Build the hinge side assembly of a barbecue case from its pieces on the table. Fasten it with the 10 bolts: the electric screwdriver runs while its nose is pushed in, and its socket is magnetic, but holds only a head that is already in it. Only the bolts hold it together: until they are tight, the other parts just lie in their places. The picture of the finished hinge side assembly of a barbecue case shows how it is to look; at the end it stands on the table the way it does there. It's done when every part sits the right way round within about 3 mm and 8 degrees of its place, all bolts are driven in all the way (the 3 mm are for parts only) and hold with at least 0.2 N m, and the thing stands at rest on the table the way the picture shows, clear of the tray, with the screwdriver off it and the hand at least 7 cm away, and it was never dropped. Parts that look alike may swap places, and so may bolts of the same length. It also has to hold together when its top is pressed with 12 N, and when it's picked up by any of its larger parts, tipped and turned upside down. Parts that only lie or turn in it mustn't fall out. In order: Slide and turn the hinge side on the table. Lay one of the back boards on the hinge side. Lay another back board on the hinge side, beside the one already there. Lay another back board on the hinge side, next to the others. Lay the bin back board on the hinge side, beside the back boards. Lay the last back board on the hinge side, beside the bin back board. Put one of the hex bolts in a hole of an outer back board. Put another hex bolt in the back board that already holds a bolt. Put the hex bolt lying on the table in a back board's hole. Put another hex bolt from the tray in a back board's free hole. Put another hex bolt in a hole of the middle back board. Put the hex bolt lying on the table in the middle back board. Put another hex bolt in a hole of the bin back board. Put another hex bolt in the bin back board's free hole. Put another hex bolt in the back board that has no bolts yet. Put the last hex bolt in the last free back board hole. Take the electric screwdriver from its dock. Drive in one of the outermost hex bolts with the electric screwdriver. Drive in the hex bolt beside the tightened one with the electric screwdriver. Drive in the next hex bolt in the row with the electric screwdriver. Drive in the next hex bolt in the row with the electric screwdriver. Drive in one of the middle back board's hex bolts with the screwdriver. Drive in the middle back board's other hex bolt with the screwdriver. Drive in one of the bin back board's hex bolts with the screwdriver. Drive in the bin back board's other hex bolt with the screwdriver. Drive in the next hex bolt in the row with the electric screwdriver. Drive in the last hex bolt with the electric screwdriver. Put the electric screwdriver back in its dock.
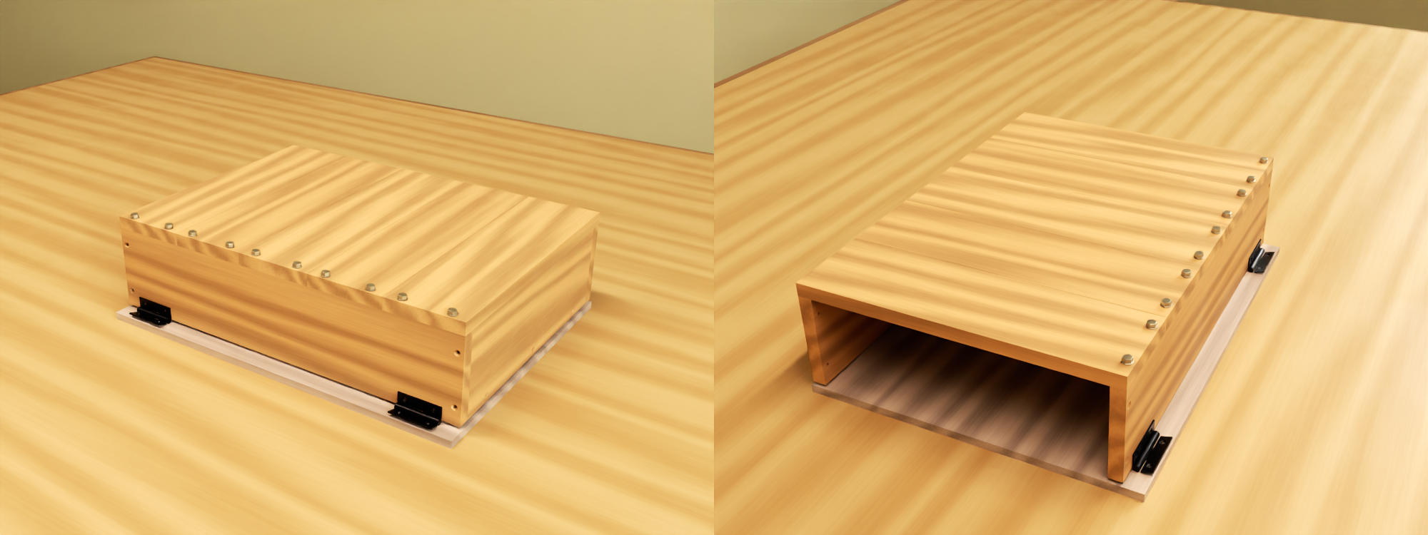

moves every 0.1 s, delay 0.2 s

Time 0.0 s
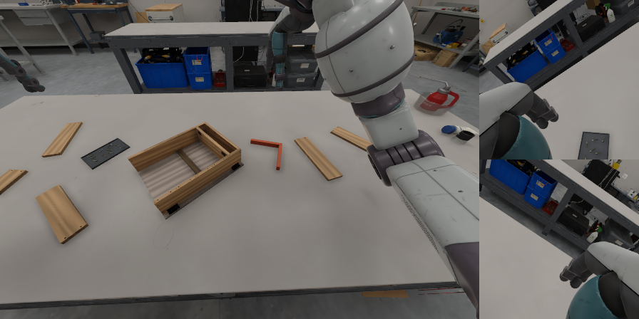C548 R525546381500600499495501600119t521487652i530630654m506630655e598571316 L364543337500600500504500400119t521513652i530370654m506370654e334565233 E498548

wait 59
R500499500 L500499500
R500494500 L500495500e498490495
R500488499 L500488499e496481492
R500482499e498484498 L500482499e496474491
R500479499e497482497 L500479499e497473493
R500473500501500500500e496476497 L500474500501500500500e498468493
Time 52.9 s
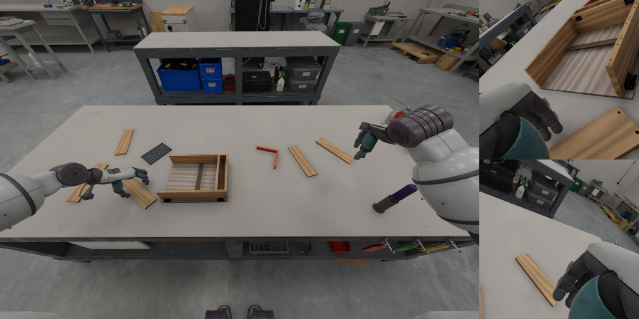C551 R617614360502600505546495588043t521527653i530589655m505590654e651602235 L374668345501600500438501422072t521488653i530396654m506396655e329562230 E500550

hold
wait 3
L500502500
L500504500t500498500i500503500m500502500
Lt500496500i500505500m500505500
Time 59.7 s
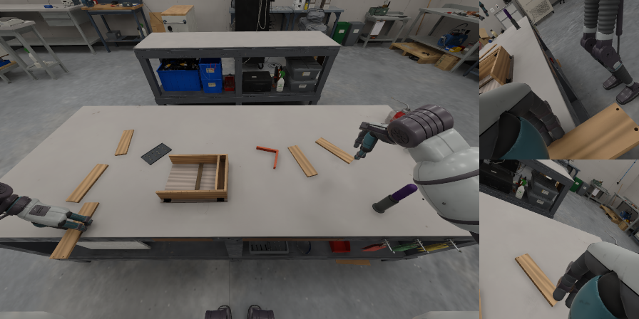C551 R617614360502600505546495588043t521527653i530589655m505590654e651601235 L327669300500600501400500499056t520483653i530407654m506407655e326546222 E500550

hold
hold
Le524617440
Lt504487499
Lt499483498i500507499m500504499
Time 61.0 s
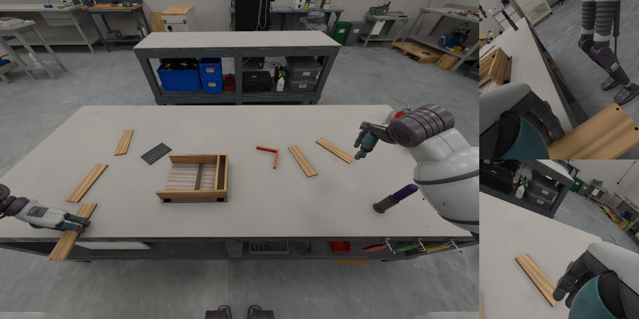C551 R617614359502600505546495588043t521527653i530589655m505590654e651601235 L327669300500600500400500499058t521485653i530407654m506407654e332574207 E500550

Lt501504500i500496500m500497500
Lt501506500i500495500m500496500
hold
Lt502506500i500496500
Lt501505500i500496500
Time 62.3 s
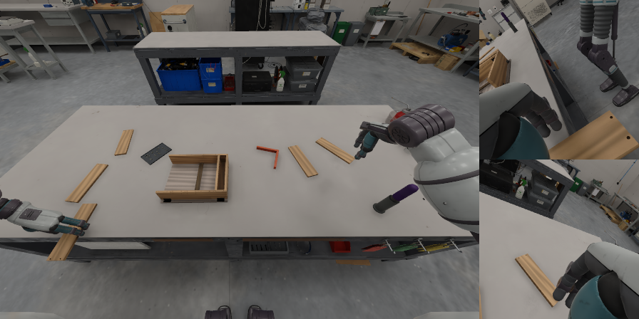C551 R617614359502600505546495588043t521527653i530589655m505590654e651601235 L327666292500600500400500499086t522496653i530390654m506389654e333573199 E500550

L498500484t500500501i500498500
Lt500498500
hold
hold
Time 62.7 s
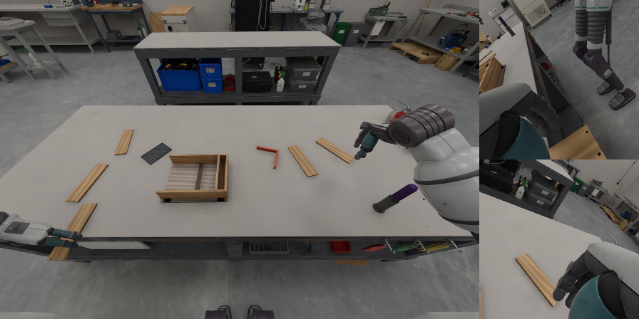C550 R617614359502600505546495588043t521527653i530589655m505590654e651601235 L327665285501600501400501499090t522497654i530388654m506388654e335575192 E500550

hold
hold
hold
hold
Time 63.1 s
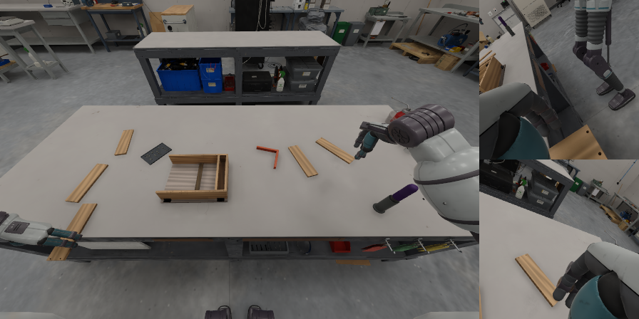C550 R617614359502600505546495588043t521527653i530589655m505590654e651601235 L327665285501600500400501499088t522496653i530388654m506388654e334574192 E500550

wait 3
L501503500e499497501
L502507500
L501510500
L501510499500499500500
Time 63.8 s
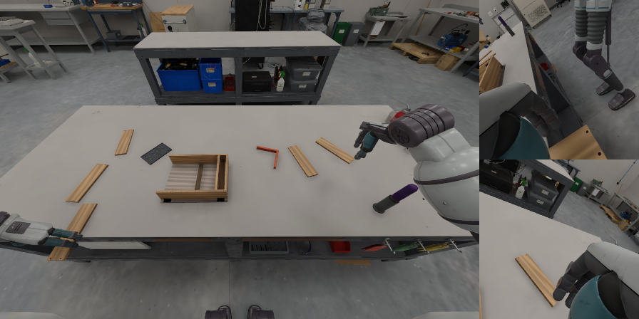C550 R617614360502600505546495588043t521527653i530589655m505590654e651601235 L327666285501600500400501499088t522496653i530388654m506388654e334574193 E500550

L500509500
L500507500
L500504500
hold
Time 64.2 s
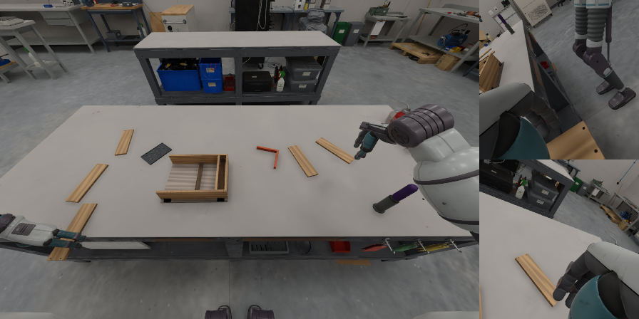C550 R617614360502600505546495588043t521527653i530589655m505590654e651601235 L327670285501600500400501499088t522496653i530388654m506388654e334575194 E500550

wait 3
L500501500
Lt500496500i500504500m500504500
Lt500494500i500506500m500505500
Lm500505500
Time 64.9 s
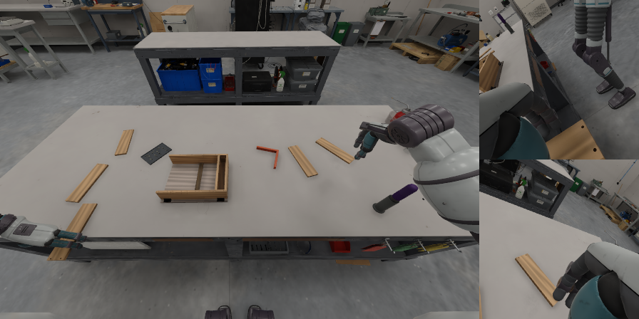C551 R617614359502600505546495588043t521527653i530589655m505590654e651601235 L327671285501600500400501499088t522496653i530388654m506388654e335576194 E500550

Lt499495500i500506500m500505500
Lt499495500i500506500m500505500
Lt500495500m500505500
Lt500496500i500505500m500505500
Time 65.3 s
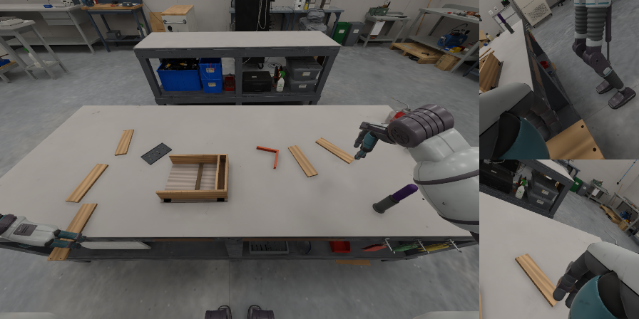C551 R617614359502600505546495588043t521527653i530589655m505590654e651601235 L327671285501600500400501499075t521489653i530395654m506394654e335576194 E500550

Lt500496500i500505500m500505500
Lt500496500i500505500m500505500
Lt500496500i500505500m500505500
Lt500496500i500505500m500505500
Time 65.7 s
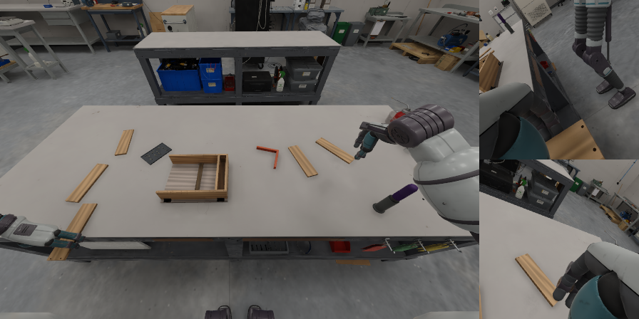C551 R617614359502600505546495588043t521527653i530589655m505590654e651601235 L327671285501600500400501499063t521485653i530401654m506400654e335576194 E500550

Lt500501500i501500500m500505500
Lt500498500i500501500m500501500
Lt501491499i500505499m500501499
Lt501483498i500509499m500503499
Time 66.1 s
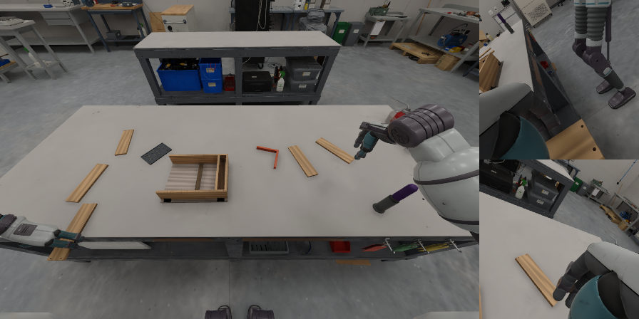C551 R617614359502600505546495588043t521527653i530589655m505590654e651601235 L327671285501600500400501499060t521484653i530404655m506405655e335576194 E500550

Lt501482498i500510499m500505499
Lt501483498i500511499m500506499
Lt501483498i500512499m500507499
hold
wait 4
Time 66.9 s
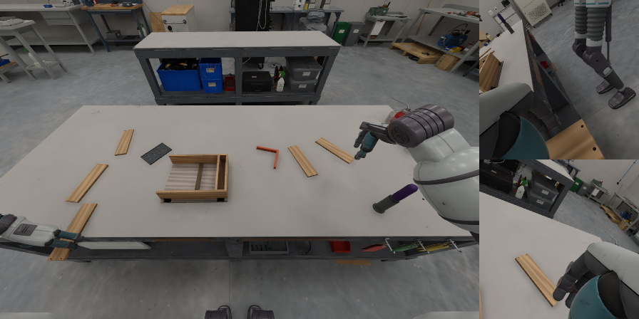C551 R617614359502600505546495588043t521527653i530589655m505590654e651601235 L327671285501600500400501499056t522482653i530405655m506405654e335576194 E500550

L500498500
L500495500
L502490500
L507483502
L516477506
L528475513e498492498
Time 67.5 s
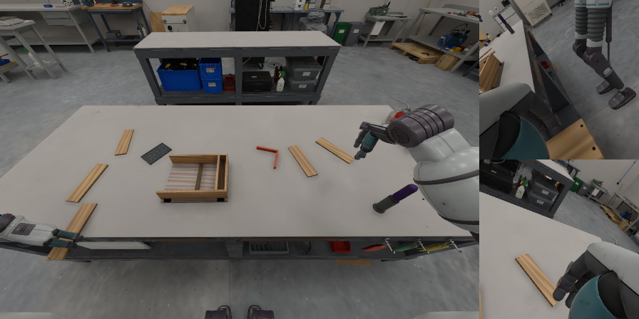C551 R617614359502600505546495588043t521527653i530589655m505590654e651601235 L328668285501600500400501498056t522482653i530405655m506405655e335575192 E500550

L539476517
L545477521i499511498
L548479521
L549480521e495493512
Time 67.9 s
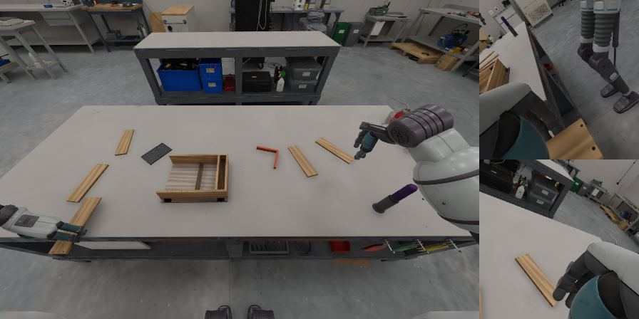C550 R617614360502600505546495588043t521527653i530589655m505590654e651602235 L340658291500600500400500499056t522482653i530405655m506405655e334573192 E500550

L550481521
L550482522
L551482524
R500500500 L551484523e491480529
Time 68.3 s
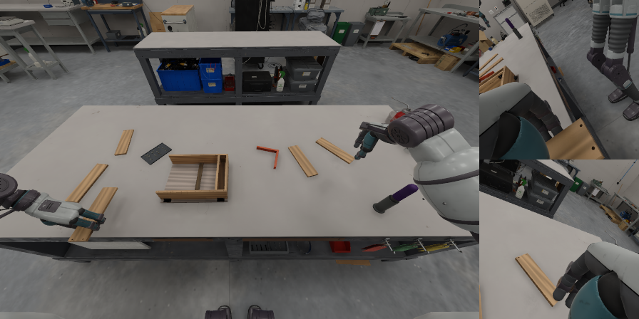C551 R617614359502600505546495588043t521527653i530589655m505590654e651601235 L360650299500600499400500499056t522482653i530405655m506405655e332569198 E500550

L550486522t500483498
L547488521
L544489520
L534491514501501498500e494442545
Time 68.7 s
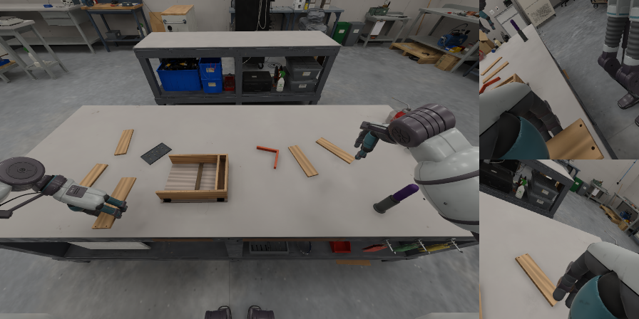C551 R617613359502600505546495588043t521527653i530589655m505590654e651601235 L380643308500600499400500499056t521482653i530405655m506405655e328558211 E500550

L522494509e498428546
L514497507501500499500
L512500506
L512499506
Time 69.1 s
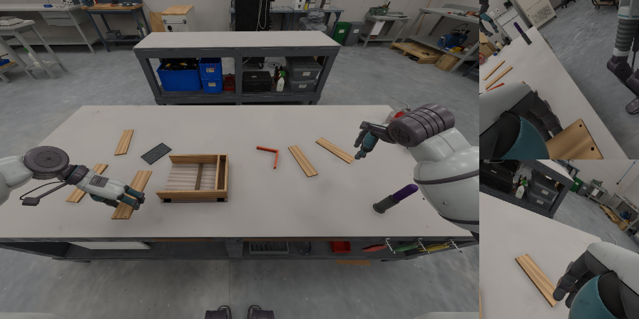C551 R617614360502600505547494588043t521527653i530589655m505590654e651601235 L393641314501600499400501500056t521482653i530405654m506405655e326533230 E500550

L512497506
L512497506
L513498506
L524496510t502482498
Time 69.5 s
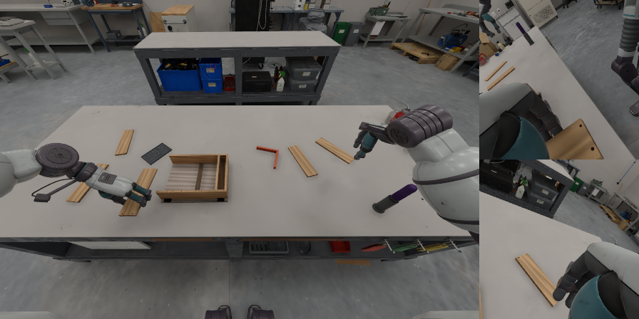C550 R617614360502600505546495588043t521527653i530589655m505590654e651602236 L398641316501600499400501499056t521482653i530405654m506405655e328526238 E500550

L539493517
L550492522
L553493524
L553494524
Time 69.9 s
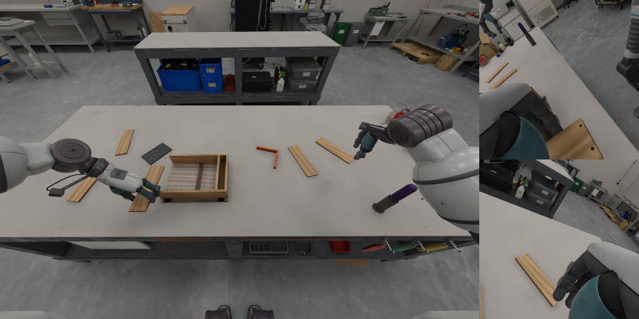C550 R617614360502600505546494588043t521527653i530589655m505590654e651602236 L410639322501600499400501499056t521482653i530405654m506405655e334517255 E500550

L552495524
L552497523
L552498523t501483498e532492549
L553499523
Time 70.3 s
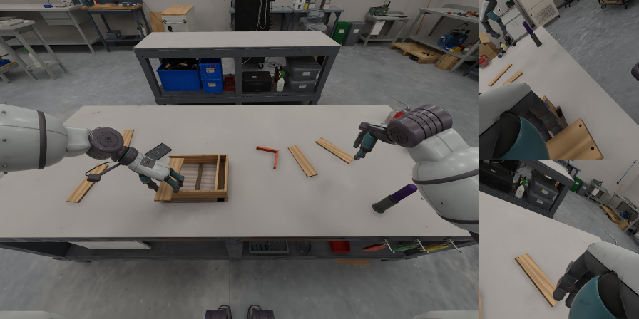C551 R617614360502600505547495588043t521527653i530589655m505590654e651601236 L431637331500600499400500499056t521482653i529405654m506405655e345511277 E500550

L553500523
L551501523501500499500
L547504521e527513534
L538505516
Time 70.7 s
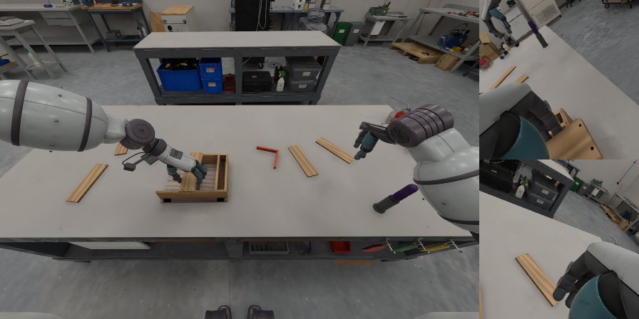C551 R617614359502600505546495588043t521527653i530589655m505590654e651601235 L452636340500600499400500499056t521482653i529405654m506405655e359509295 E500550

L526505511
L515500508
hold
hold
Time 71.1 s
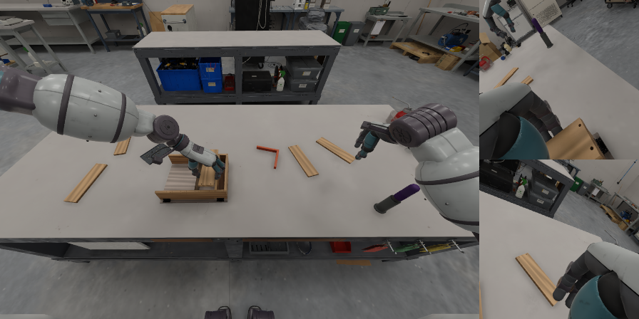C551 R617612359502600505546495588043t521527653i530589655m505590654e651601235 L466637346501600499400501499056t521482653i529405654m506405655e367511304 E500550

hold
hold
hold
hold
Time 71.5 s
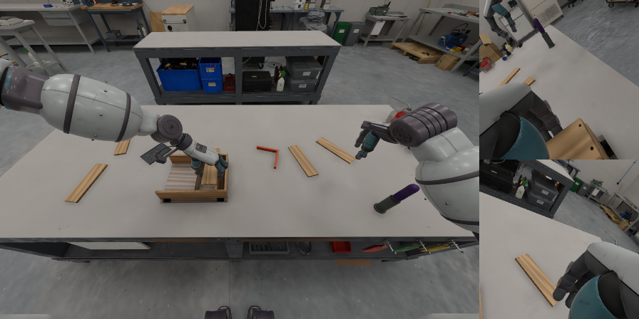C551 R617613359502600505546495588043t521527653i530589655m505590654e651601235 L467637346501600499400501499056t521482653i529405654m506405655e367512304 E500550

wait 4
L502501500
L504504500501500500500
L507508500503500499500
L511512500504500499500
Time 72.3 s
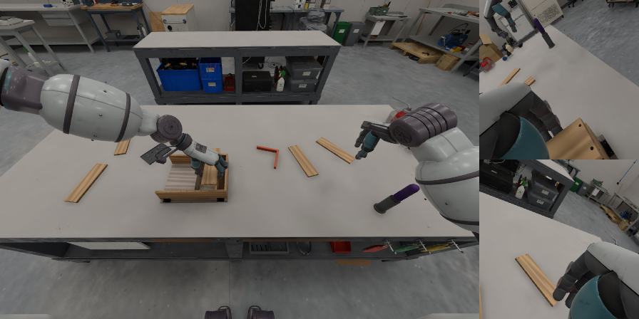C551 R617613359502600505546495588043t521527653i530589655m505590654e651601235 L467638346501600500400501499056t521482653i529405654m506405655e367512304 E500550

L513514499504500499500
L514515499505500500500i500511499
L513515500505500500500
L511514500504500499500
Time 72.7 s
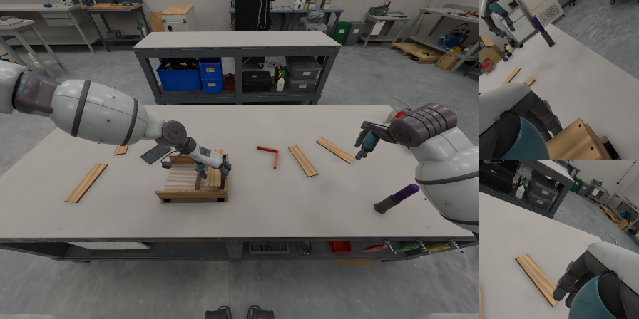C551 R617613359502600505546495588043t521527653i530589655m505590654e651601235 L472643346502600504400502499056t521482653i529405654m506405655e371514308 E500550

L507512500
L503508500
L500504500501500500500
L500502500
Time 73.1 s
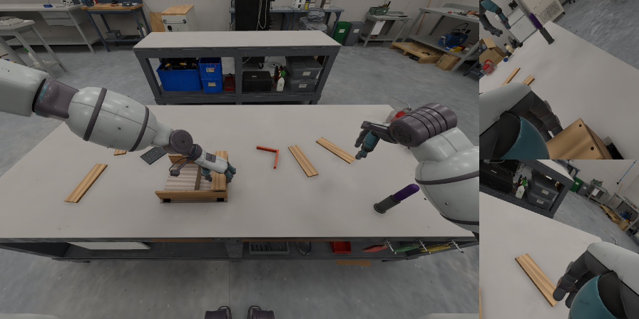C551 R617613359502600505546495588043t521527653i530589655m505590654e651601235 L476648347503600508400503499056t521482653i530405655m506405655e374516311 E500550

hold
hold
hold
hold
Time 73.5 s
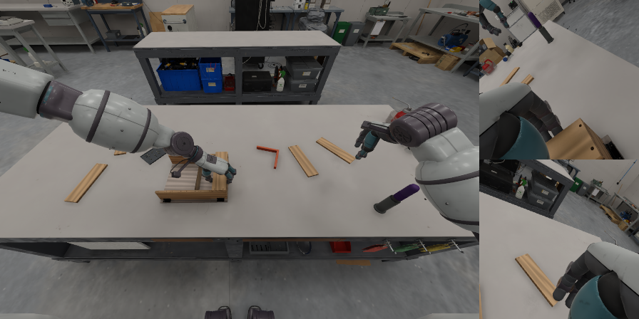C551 R617613359502600505546495588043t521527653i530589655m505590654e651601235 L476649347503600509400503499056t521482653i530405655m506405655e375517312 E500550

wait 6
L500500500
L500501500
L500502500
L500502500
L500502500
L500502500
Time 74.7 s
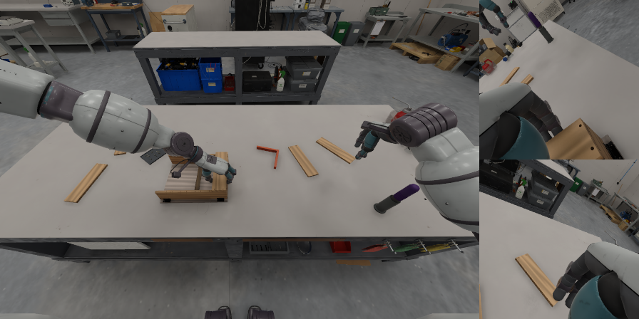C551 R617613359502600505546495588043t521527653i530589655m505590654e651601235 L476650347503600509400503499056t521482653i530405655m506405655e375517312 E500550

L500503500
hold
L500500500
hold
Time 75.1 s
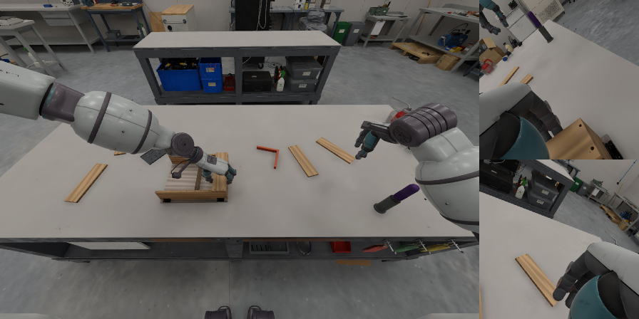C551 R617613359502600505546495588043t521527653i530589655m505590654e651601235 L476651347503600509400503499056t521482653i530406655m506405655e375518312 E500550

hold
hold
hold
hold
hold
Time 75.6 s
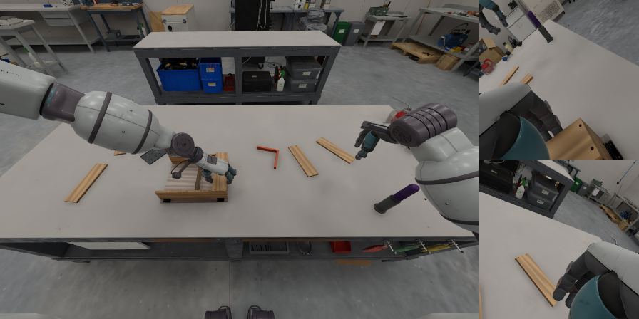C551 R617613359502600505546495588043t521527653i530589655m505590654e651601235 L476650347503600509400503499056t521482653i530405654m506405654e375518312 E500550

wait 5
Lt500484498i500509498m500506498
Lt500493499i500504499m500502499
Lt500501500i500499500m500499500
hold
Lt500501500
Li500499500m500499500
Lt500502500i500498500m500498500
Lt500505500i500494500m500494500
Lt500504500i500495500m500496500
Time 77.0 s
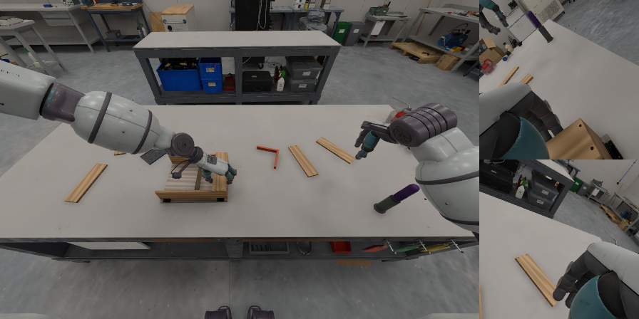C551 R617613359502600505546495588043t521527653i530589655m505590654e651601235 L476650347503600509400503499061t521484653i530403655m506403655e375517312 E500550

Lt500501500i500497500
hold
Lt500498500
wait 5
L500497500t500502500i500498500m500498500
L500492499
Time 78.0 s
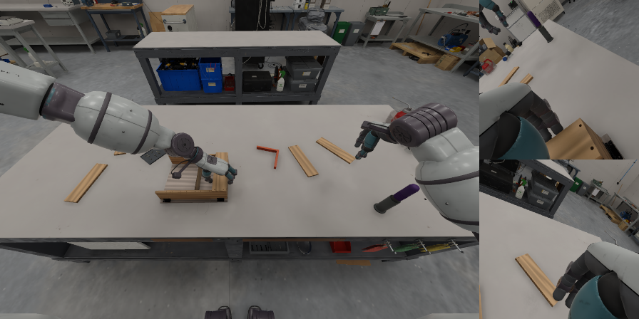C551 R617613359502600505546495588043t521527653i530589655m505590654e651601235 L476650347503600509400503499067t521486653i530399655m506399655e375518312 E500550

L500485500t500503500i500498500m500497500
L500477500
L500475500i500499500
L500480500
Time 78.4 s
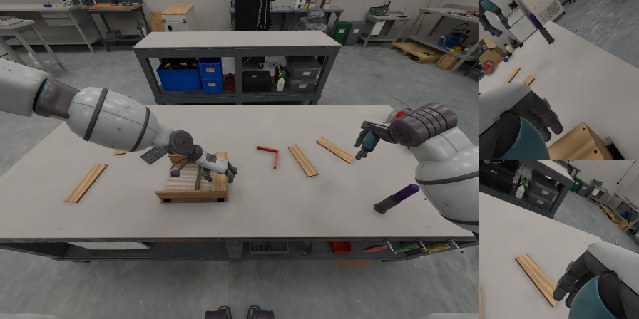C551 R617613359502600505546495588043t521527653i530589655m505590654e651601235 L476645347503600509400503499071t521488653i530397655m506396655e374513310 E500550

L500489500
hold
hold
hold
